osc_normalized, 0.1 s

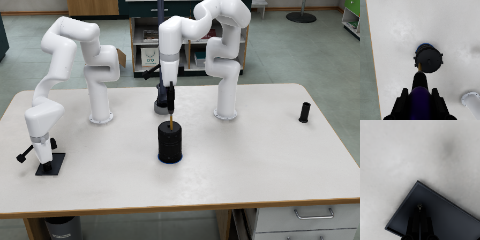R 465 -518 28, 0 0 -100, -85 -52 0, 2. L 431 23 357, 0 1 -100, -100 -5 0, 35. Camera 1772 -24 1119, -83 5 -56, 6 100 0

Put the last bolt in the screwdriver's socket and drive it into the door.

[0.000, 0.000, 0.000, 0.000, 0.000, 0.000, 1.00, 0.000, -0.004, -0.002, 0.000, 0.000, 0.000, 1.00]
